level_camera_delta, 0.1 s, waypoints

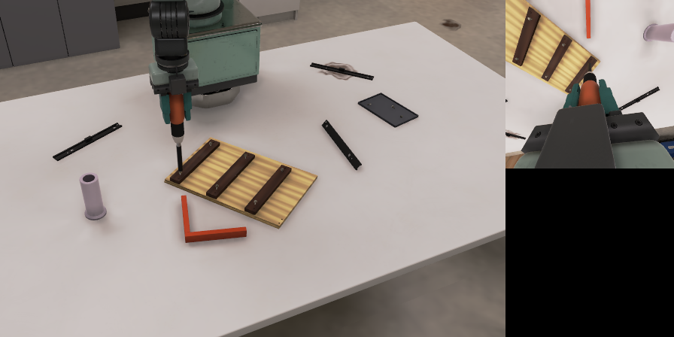R -152 692 1047, 0 100 0, -95 0 -32, 35. Camera 884, 1 63 78, 100 -2 0

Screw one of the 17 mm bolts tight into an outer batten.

R499503500500500500465
